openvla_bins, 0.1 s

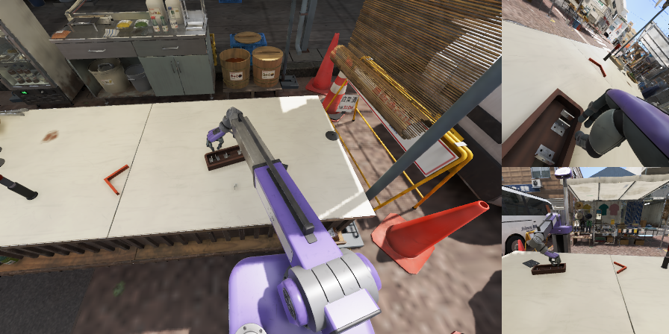R -197 -105 1090, -8 57 82, -95 21 -24, 14, tips 15 33 122, 23 62 122, 6 62 123, -9 31 78, -18 32 70. Base. Head -5 54. Camera 1653, 0 -59 -81

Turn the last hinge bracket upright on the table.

128 128 128 128 128 128 47 128 124 130 128 134 129 128 126 127 128 128 128 128 128 128 128 128 128 128 128
